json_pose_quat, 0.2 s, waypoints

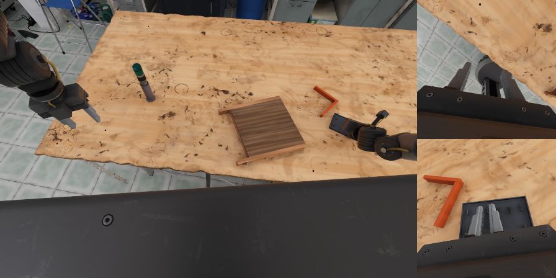R 493 -672 33, 69 -38 -62, -48 -87 0, 12. L 419 350 269, 0 0 -100, 26 -96 0, 60. Base. Camera 112 -4 729, 44 -3 -90, -6 -100 0
{"right": {"position": [0.493, -0.672, 0.033], "rotation": [0.108, 0.871, -0.225, 0.423], "gripper": 0.012}, "left": {"position": [0.419, 0.350, 0.269], "rotation": [0.002, -0.991, -0.134, 0.001], "gripper": 0.060}, "base": [0.000, 0.000, 0.000]}

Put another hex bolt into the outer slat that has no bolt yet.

{"right": {"position": [0.497, -0.674, 0.029], "rotation": [0.108, 0.871, -0.226, 0.423]}}
